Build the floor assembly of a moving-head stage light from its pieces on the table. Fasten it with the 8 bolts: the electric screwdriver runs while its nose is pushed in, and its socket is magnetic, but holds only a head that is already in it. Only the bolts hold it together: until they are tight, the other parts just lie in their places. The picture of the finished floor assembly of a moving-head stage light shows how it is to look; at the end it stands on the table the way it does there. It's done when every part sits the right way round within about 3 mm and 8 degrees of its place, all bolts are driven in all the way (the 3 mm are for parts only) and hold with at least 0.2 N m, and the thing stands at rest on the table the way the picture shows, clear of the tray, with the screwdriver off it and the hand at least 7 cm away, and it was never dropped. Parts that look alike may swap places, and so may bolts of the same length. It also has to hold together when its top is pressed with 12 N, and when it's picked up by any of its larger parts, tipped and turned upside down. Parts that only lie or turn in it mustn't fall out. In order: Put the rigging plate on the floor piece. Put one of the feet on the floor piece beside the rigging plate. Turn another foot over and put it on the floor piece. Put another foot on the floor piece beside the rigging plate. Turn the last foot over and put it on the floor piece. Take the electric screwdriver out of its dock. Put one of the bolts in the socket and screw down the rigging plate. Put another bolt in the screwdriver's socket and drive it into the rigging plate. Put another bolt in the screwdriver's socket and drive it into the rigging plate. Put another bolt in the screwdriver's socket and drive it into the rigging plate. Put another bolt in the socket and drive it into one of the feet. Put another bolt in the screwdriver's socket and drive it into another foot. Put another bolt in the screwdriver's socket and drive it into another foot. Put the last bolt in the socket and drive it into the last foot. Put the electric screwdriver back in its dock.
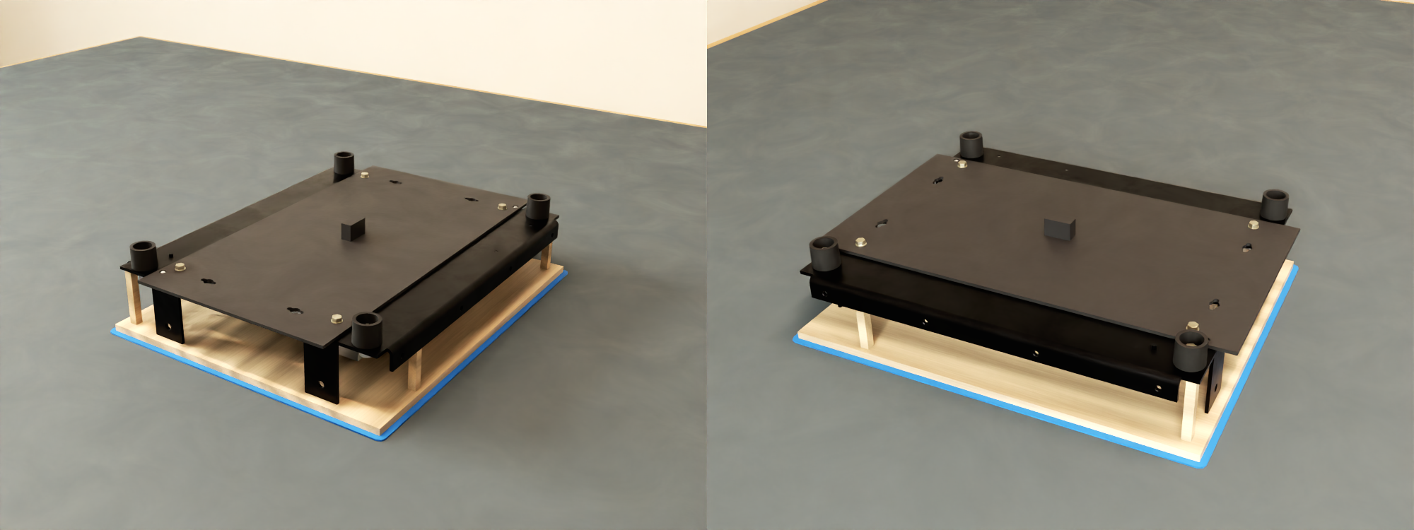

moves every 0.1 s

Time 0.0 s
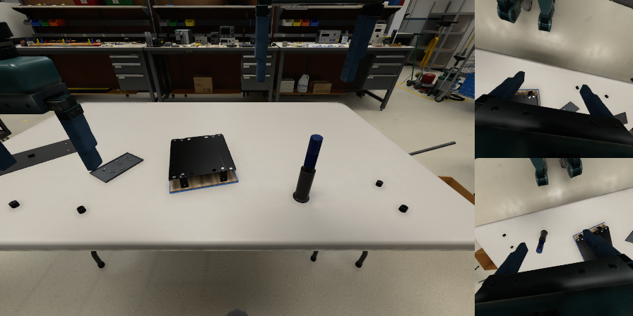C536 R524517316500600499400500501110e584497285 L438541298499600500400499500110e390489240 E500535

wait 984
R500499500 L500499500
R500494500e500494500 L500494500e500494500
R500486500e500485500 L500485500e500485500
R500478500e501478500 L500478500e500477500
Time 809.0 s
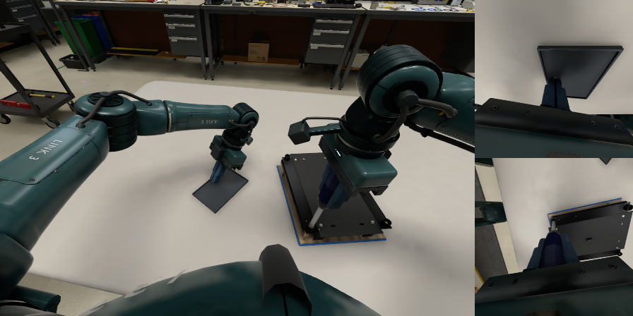C545 R541577302500600500492500600029e609543280 L480619344459587472556500417002e442548322 E510545

hold
hold
hold
hold
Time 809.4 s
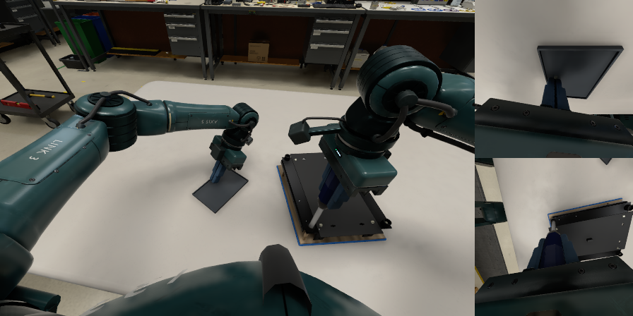C545 R541577302500600499492501600029e610543280 L480619344459587472556500417002e442548322 E510545

hold
Re498508501
R501505499
hold
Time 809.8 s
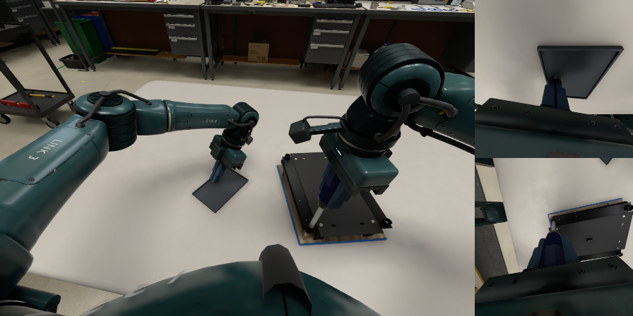C545 R541577302500600499491501600029e610545281 L481619344459587472556500417002e443549322 E510545

hold
hold
hold
hold
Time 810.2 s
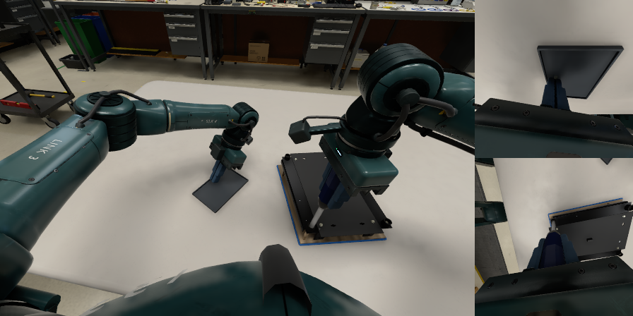C545 R541577302500600499491501600029e610545281 L481619344459587472556500417002e443549322 E510545

hold
hold
hold
hold
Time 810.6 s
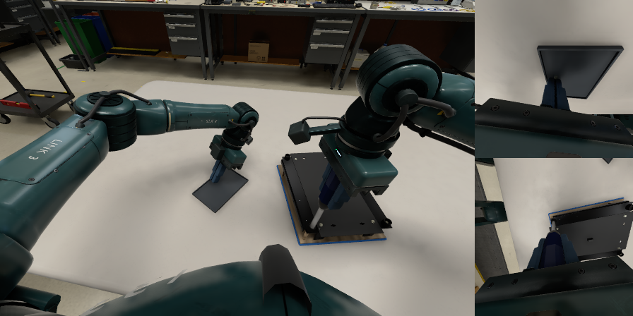C545 R541577302500600499492501600029e610545281 L481619344459587472556500417002e443549322 E510545

R500505501
hold
hold
hold
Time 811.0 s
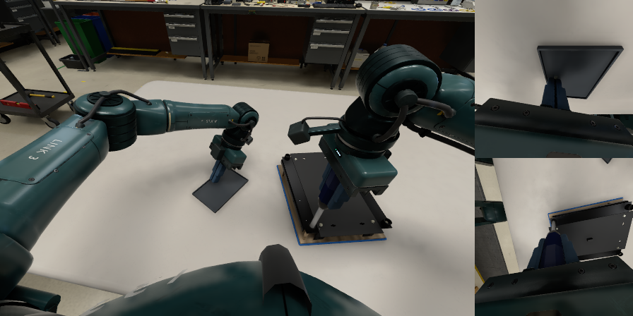C545 R541577302500600499491501600029e610545281 L481619344459587472556500417002e443549322 E510545

hold
hold
hold
hold
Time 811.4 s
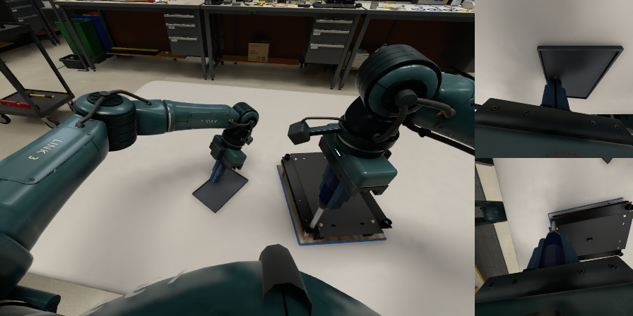C545 R541577302501600499492501600029e610545281 L481619344459587472556500417002e443549322 E510545

hold
hold
hold
hold
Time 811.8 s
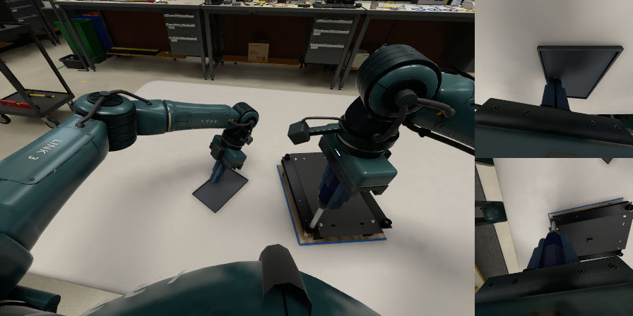C545 R541577302500600499491501600029e610545281 L481619344459587472556500417002e443549322 E510545

hold
hold
hold
R500502499
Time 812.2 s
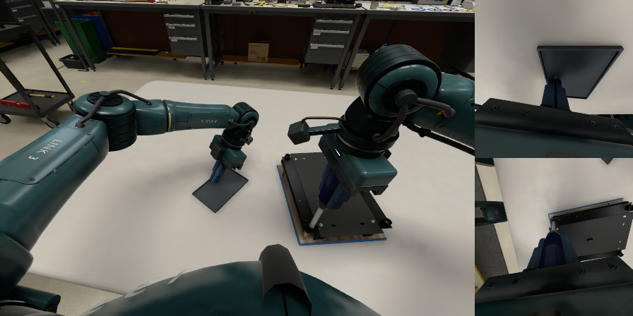C545 R541577302500600499492501600029e610545281 L481619344459587472556500417002e443549322 E510545

R501499500e502493499
R501498499e502488499
R499498500
R499498500e501494499
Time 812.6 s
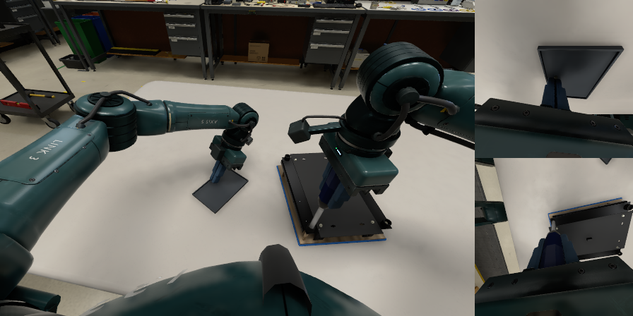C545 R541576302501600499492501600029e609542280 L480619344459587472556500417002e442548322 E510545

hold
hold
hold
R500500500
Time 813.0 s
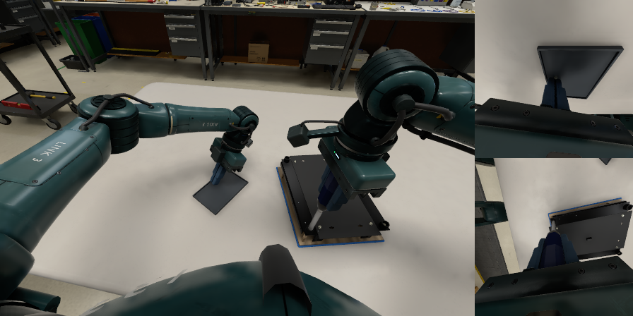C545 R541578301500600499492501600029e610543280 L480622344459587472556500417002e443550322 E510545

hold
hold
hold
hold
hold
